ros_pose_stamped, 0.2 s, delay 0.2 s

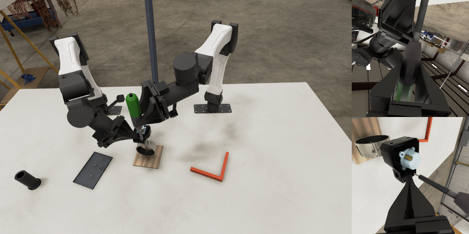R 377 -35 201, 24 68 -70, -3 72 69, 0. L 403 1 312, 42 -89 -17, 89 44 -13, 30. Camera 752 130 717, -66 -3 -75, 0 100 -3
right_pose: {position: {x: 0.3773, y: -0.0354, z: 0.2013}, orientation: {x: 0.030, y: 0.921, z: 0.371, w: 0.116}}
right_gripper: {position: 0.0004}
left_pose: {position: {x: 0.4028, y: 0.0009, z: 0.3120}, orientation: {x: 0.364, y: 0.671, z: -0.382, w: 0.521}}
left_gripper: {position: 0.0303}

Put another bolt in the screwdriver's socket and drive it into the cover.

right_pose: {position: {x: 0.3774, y: -0.0353, z: 0.2012}, orientation: {x: 0.029, y: 0.921, z: 0.372, w: 0.117}}
right_gripper: {position: 0.0007}
left_pose: {position: {x: 0.4032, y: 0.0013, z: 0.3102}, orientation: {x: 0.363, y: 0.673, z: -0.381, w: 0.520}}
left_gripper: {position: 0.0202}
